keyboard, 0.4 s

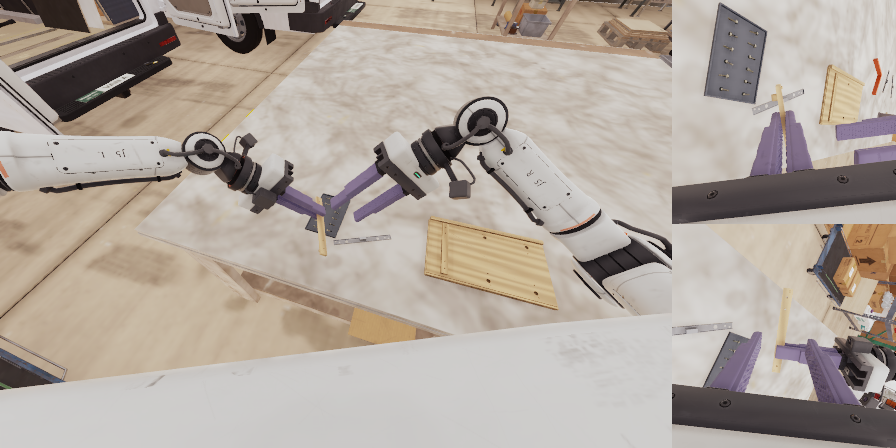R 26 367 291, -70 71 -7, -70 -71 -8, 60. L -43 427 329, 70 71 7, 70 -71 8, 6. Base. Camera 558, 0 82 57, 100 0 0

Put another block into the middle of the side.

R> a26 f28 w5 k1 j1 x29 L> x6
